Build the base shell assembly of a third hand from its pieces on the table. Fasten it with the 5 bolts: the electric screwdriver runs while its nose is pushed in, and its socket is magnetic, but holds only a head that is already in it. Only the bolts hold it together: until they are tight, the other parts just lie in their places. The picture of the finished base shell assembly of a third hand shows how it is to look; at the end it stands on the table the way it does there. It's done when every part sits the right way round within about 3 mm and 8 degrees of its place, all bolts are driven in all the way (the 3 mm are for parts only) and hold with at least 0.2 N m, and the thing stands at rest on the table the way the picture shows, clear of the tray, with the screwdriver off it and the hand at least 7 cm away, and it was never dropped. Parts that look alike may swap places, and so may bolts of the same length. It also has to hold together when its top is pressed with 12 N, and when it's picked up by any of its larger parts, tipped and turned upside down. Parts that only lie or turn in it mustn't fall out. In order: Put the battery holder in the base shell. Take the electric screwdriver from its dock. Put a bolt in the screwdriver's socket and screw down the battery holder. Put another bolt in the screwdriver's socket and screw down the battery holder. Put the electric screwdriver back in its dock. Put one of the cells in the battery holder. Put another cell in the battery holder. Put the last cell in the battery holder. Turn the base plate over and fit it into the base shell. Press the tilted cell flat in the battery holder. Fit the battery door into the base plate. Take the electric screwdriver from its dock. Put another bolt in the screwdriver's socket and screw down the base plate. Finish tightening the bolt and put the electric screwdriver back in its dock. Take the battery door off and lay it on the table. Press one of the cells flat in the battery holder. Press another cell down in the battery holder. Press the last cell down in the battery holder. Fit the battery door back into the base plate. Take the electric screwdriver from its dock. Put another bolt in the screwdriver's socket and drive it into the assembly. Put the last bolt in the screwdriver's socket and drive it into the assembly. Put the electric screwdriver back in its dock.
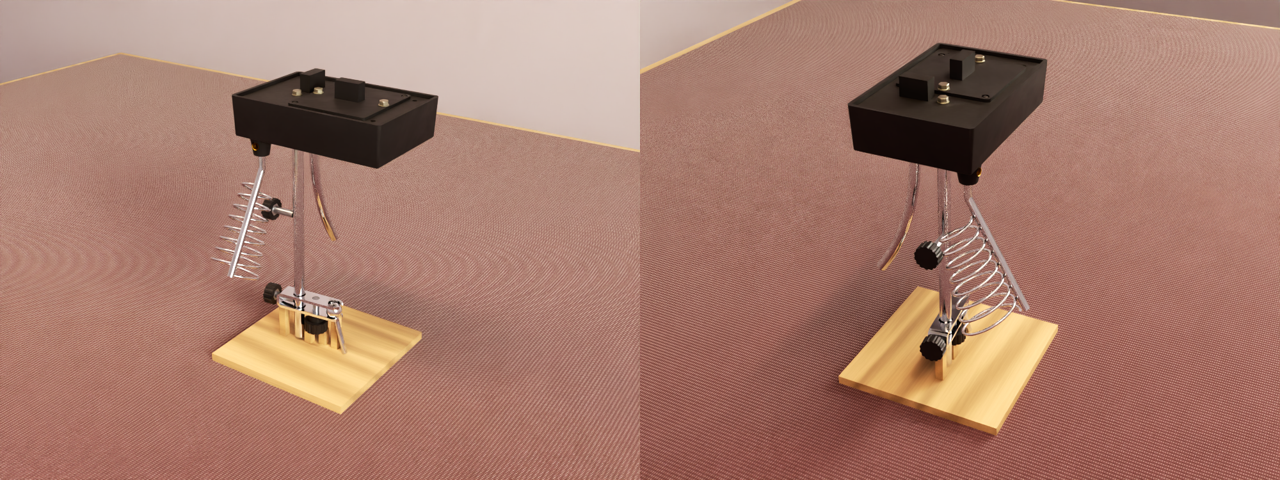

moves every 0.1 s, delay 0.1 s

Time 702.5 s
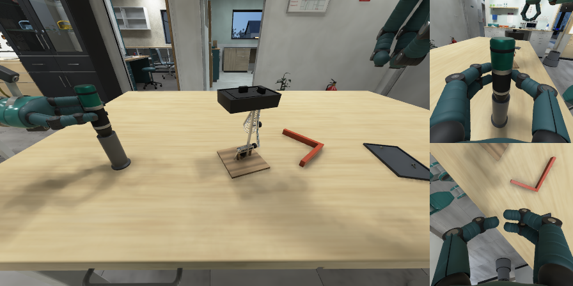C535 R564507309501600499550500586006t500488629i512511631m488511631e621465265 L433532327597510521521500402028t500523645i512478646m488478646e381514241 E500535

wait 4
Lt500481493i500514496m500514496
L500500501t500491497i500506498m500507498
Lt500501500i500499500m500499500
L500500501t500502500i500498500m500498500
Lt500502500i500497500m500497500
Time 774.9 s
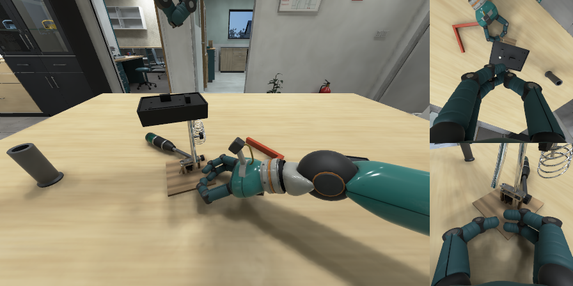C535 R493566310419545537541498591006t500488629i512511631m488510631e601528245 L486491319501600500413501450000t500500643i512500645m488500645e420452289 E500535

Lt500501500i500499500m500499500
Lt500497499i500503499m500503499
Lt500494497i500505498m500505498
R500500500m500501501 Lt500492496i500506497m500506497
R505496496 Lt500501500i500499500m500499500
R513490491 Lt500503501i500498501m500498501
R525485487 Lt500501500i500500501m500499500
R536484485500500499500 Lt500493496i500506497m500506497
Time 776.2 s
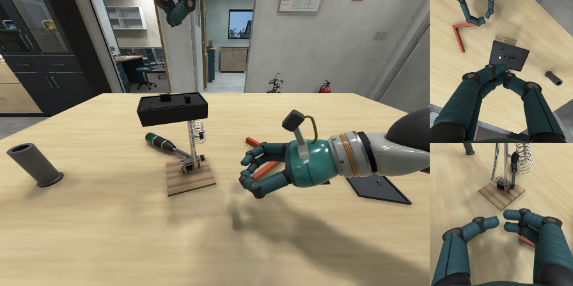C535 R515553303425556535542499591007t500488629i512511631m488511631e620513239 L486491319501600500413501450000t500499643i512501645m488501645e420452290 E500535

R534466505490502482500 Lt500496499i500503499m500503499
R535467506490501482500 Lt500494497i500504498m500504498
R535466506490501482500 Lt500498499i500502499m500502499
R534466506490502482500 Lt500505502i500496501m500496501
R534466506490502482500 Lt500503501i500498501m500497501
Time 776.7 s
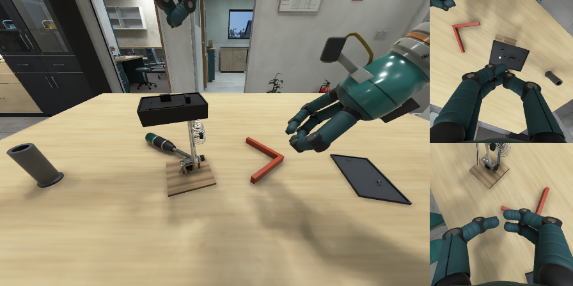C535 R537534305452584524545500589007t500488629i512511631m488511631e627490250 L486492319501600500413501450000t500499643i512501645m488501645e420452289 E500535

R534467506490502482500 Lt500498499i500502499m500502499
R534468506490501482500 Lt500493496i500506497m500506497
R533468507490501482500
R531469507491502482500 Lt500496497i500504498m500504498
R526474506492502485500 Lt500494497i500505498m500505498
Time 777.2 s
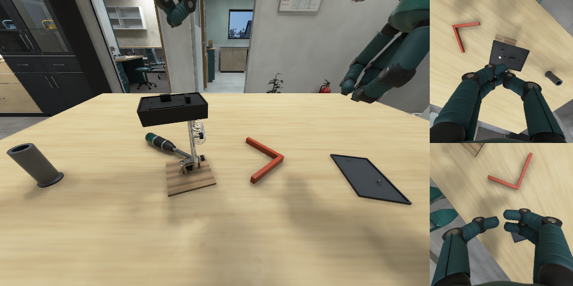C535 R556516308483598509548501587007t500488629i512511631m488511631e625473259 L486492319501600500413501450000t500499642i512501644m488501644e420452289 E500535

R520480504494501489500 Lt500493496i500506497m500506497
R512489503497500493500 Lt500492496
R504496501 Lt500495498i500504499m500503499
hold
Lt500498499i500501499m500501499
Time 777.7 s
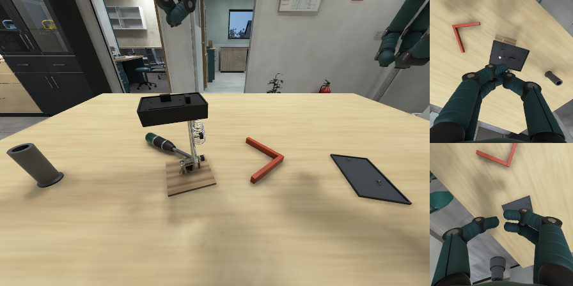C535 R566507309501600500550500587007t500488629i512511631m488511631e622466263 L486492319501600500413501450000t500498642i512501644m488501644e420452289 E500535

Lt500506503i500495502m500495502
hold
Lt500499500i500501500m500501500 B500499500
Lt500501500i500501500m500501500 B500495500
Lt500503501i500498501m500498501 B500489500
Lt500506502i500496501m500496501 B500483500
Lt500504502i500498501m500498501 B500478500
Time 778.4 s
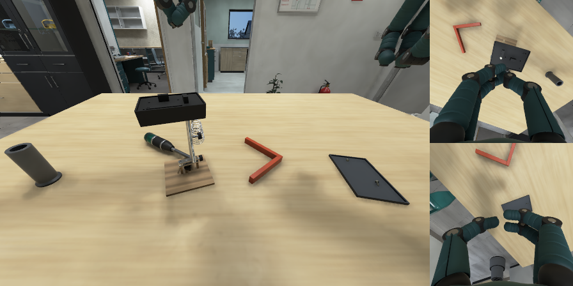C535 R566507309501600500550499587007t500488629i512511631m488511631e622466263 L486492319501600500413501450000t500500643i512500645m488500645e420452289 E500535

Lt500499500i500501500m500501500 B500474500
Lt500496498i500504498m500504498 B500471500
Lt500502501i500499500m500499500 B500468501
Lt500506502i500496501m500496501 B500466501
Lt500502501i500498501m500498501 B500465500
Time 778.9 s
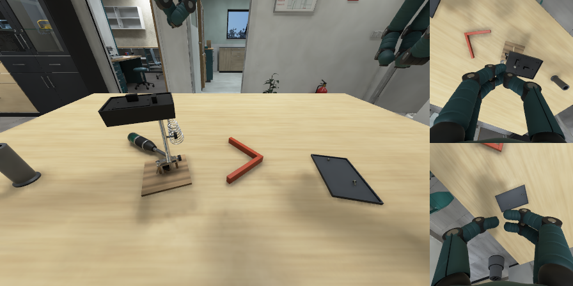C535 R566507309501600500550499587007t500488629i512511631m488511631e622466263 L486492319501600500413501450000t500500643i512500645m488500645e420452289 E500535

Lt500497499i500503499m500503499 B500465500
Lt500494497i500505498m500505498 B501465500
Lt500499500i500501500m500501500 B501467500
Lt500506502i500496501m500496501 B500470500
Lm500496502 B500473500
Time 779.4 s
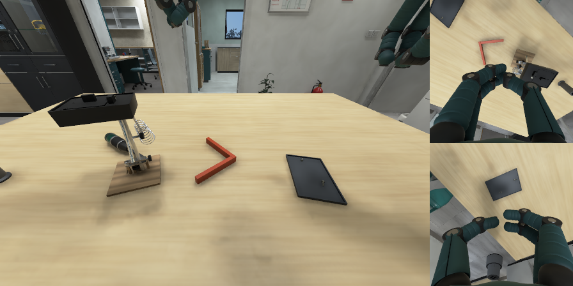C535 R566507309501600500550500587007t500488629i512511631m488511631e621466263 L486492319501600500413501450000t500499643i512500645m488500645e420452289 E500535

Lt500505502 B500477501
Lt500493496i500506497m500506497 B500481501
B500486500
Lt500494497i500505498m500505497 B500492500
hold
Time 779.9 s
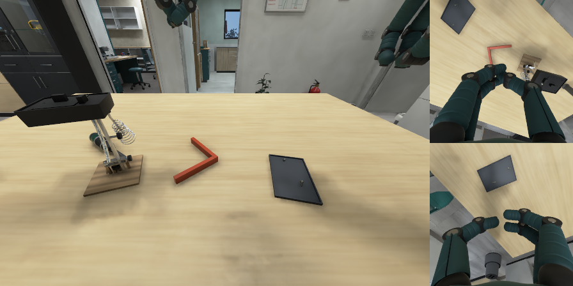C535 R566507309500600500550500587007t500488629i512511631m488511631e621466263 L486492319501600500413501450000t500499642i512501644m488501645e419452289 E500535

Lt500494497i500505498m500504498
Lt500495497i500504498
Lt500496498i500503498m500503498
Lm500503498
Li500504498
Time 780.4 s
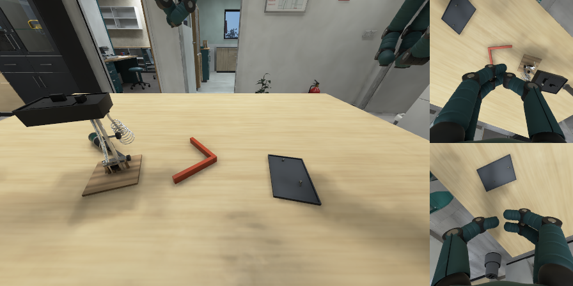C535 R566507309501600500550499587007t500488629i512511631m488511631e622466263 L486492319501600500413501450000t500499642i512501645m488501644e420452289 E500535

Lt500493496i500506497m500506497
Lt500492496i500507497
Li500506497
Lt500494497i500505498m500505498
Lt500497498i500502499m500503499
Lt500498499m500502499
Lt500499499i500501499m500501499
Lt500497498i500503499m500503499
Lt500495497i500504498m500504498
Lt500492496i500506497m500506497
Lt500494497i500505498m500505498
Li500505498
L498499501500498500500t500497498i500503499m500503499
L494496502500493500500t500510501i500490501m500490501e495490497
L487496505500485500500t500526503i500473502m500473502e489486494
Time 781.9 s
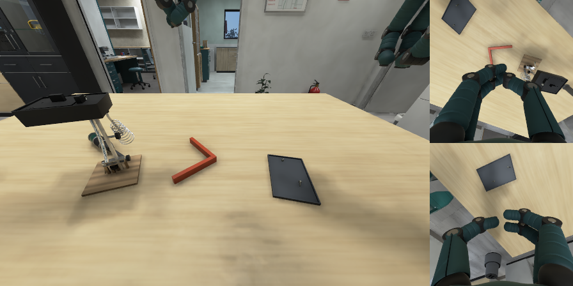C535 R566507309501600500550500587007t500488629i512511631m488511631e622466263 L486491319501600500414501449000t500499643i512501645m488501645e419452289 E500535

L478503508500476500500t500531503i500467502m500467502
L472511510500470500500t500529503i500473502
L470515511499467500500t500518500i500484500m500483500
L470514511499467500500t500509500i500492500
L471513512500467501500e482502492
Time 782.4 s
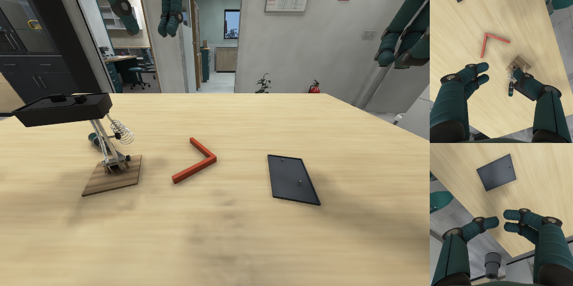C535 R566507309501600500550500587007t500488629i512511631m488511631e622466263 L474494323501600500445500416046t500532645i512469647m488469647e411451286 E500535

L471513512500467501500m500499500
L471514511500467500500
L470515511500467500500
L470514511500467501500
L470513511500467501500
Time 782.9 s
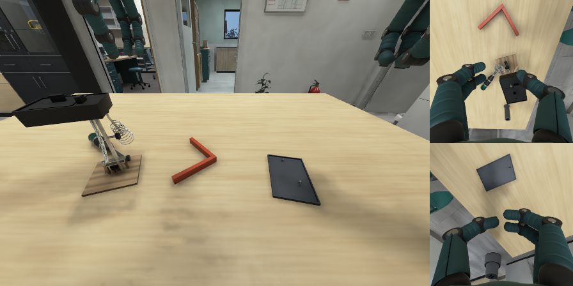C535 R566507309501600500550500587007t500488629i512511631m488511631e622466263 L458502330501600500505500400054t500536645i512465647m488465647e401453282 E500535

L471513512500468500500
L471513512500467500500e489502493
L470513511500467500500
L470512511500468500500
L469513512500467501500
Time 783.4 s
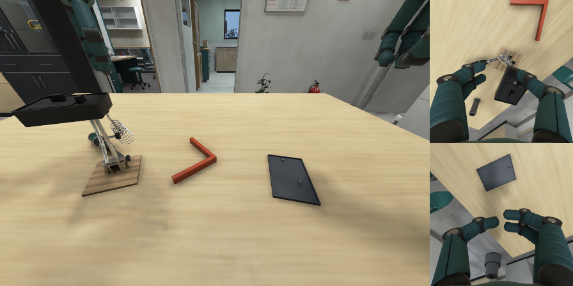C535 R566507309501600500550500587007t500488629i512511631m488511631e622466263 L441509336501600500563499423054t500536645i512465647m488465647e395456278 E500535

L470514512500467501500
L471513511500468500500
L471513510500467500500
L471514510500467501500
L474517509500468501500
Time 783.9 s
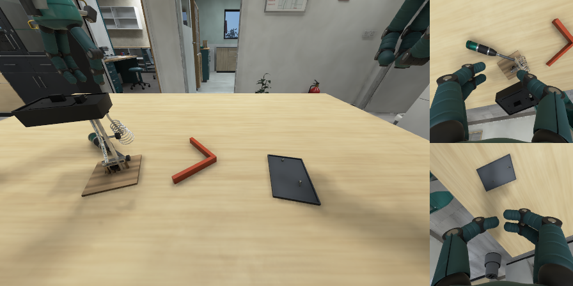C535 R566507309501600500550499587007t500488629i512511631m488511631e622466263 L425516342501600499597499475054t500536645i512465647m488465647e391459276 E500535

L479521509501467501500
L483525508501467501500
L486529506500467500500
L488532504500467500500
L489532503501467500500
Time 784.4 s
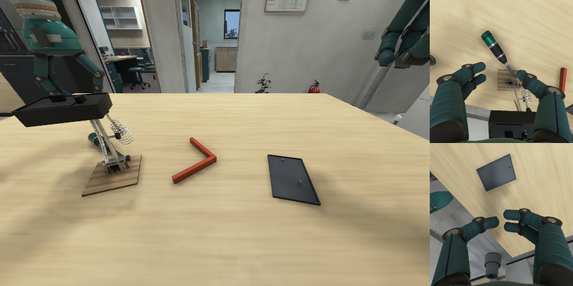C535 R566507309501600500550499587007t500488629i512511631m488511631e622466263 L413529347500600499593500537054t500536645i512465647m488465647e391466276 E500535

L489532503501469500500
L490534503500472500500
L493534502500478501500e506514503
L495530502500488501500
L498522501500496500500
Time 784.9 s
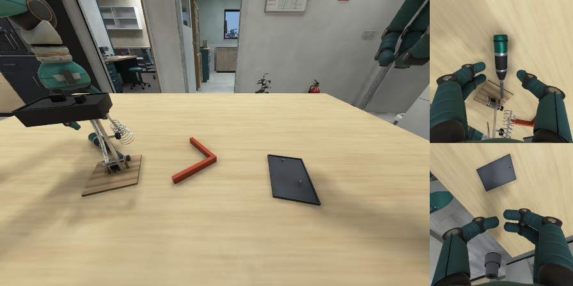C535 R566507309501600500550499587007t500488629i512511631m488511631e622466263 L408546348500600500563500578054t500536645i512465647m488465647e393475277 E500535

L500511500
L501502500501500500500
L500499500
hold
hold
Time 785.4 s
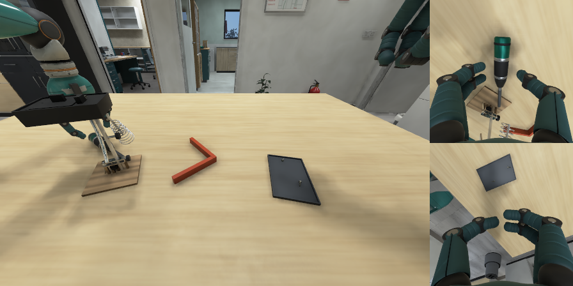C535 R566507309501600500550499587007t500488629i512511631m488511631e622466263 L408553348500600500557500582054t500536645i512465647m488465647e394477277 E500535

hold
L500500500
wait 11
L500503500
L500509500499500499500
L500515499
L500516500499500499500
L500514500
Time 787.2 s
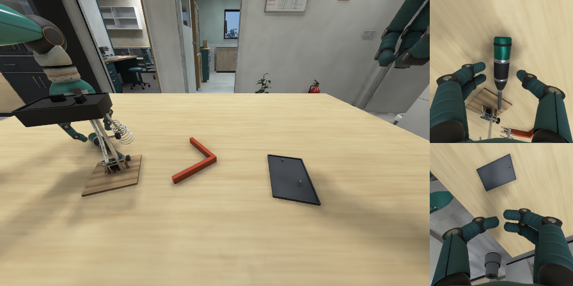C535 R566507309501600500550500587007t500488629i512511631m488511631e622466263 L408557348501600499557500582054t500536645i512465647m488465647e395480277 E500535

L500513500
L500513500
L500513500
L499511500
L500506500
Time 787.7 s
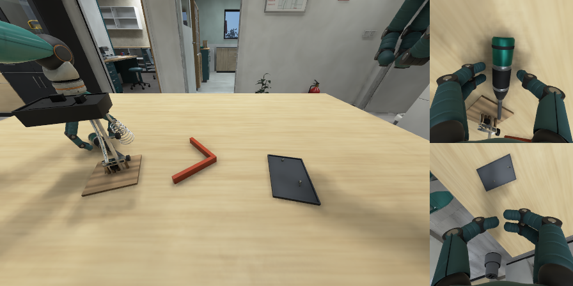C535 R566507309501600500550499587007t500488629i512511631m488511631e622466263 L408564348501600498557501582054t500536645i512465647m488465647e398484278 E500535

hold
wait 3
Lt500496500i500504500m500504500
Lt500488500i500512500m500512500
Lt500488500i500512500m500512500
Lt500489500i500512500m500512500
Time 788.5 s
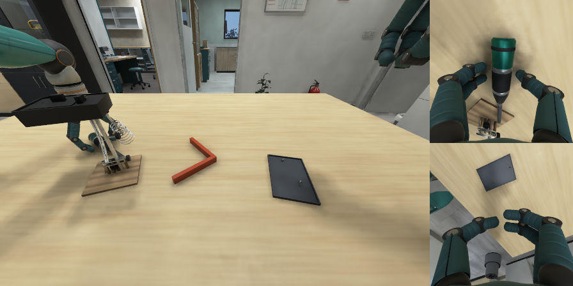C535 R566507309501600500550500587007t500488629i512511631m488511631e622466263 L408566348501600499557500582047t500532646i512468647m488469647e399485278 E500535

Lt500493498i500506498m500505499
Lt500484494i500512496m500512496
Lt500475489i500519493m500518493
Lt500477490i500518494
Lt500477490i500518494m500518494
